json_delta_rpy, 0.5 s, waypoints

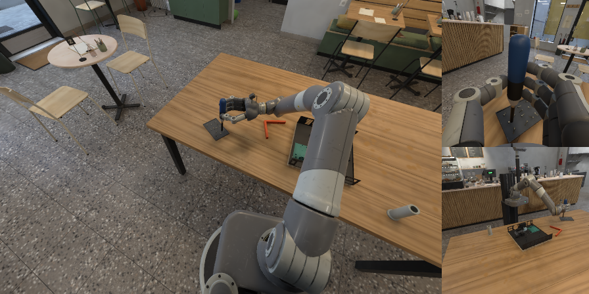R 627 286 174, -22 97 -12, 97 22 3, 25, tips 0 -24 176, 30 25 177, 0 25 177, -30 24 178. Base. Head 12 56. Camera 10 172 788, 55 12 -83, 21 -98 0

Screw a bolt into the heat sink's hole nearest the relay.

{"arm": {"position": {"x": 12.2, "y": -6.2, "z": -20.1}, "grip": 0.07, "thumb": {"thumb_x": 0.0, "thumb_y": 23.3, "thumb_z": -9.3}, "index": {"index_x": 0.0, "index_y": -11.6, "index_z": -3.8}, "middle": {"middle_x": 0.0, "middle_y": -13.2, "middle_z": -4.6}, "ring": {"ring_x": 0.0, "ring_y": -13.9, "ring_z": -4.8}}}
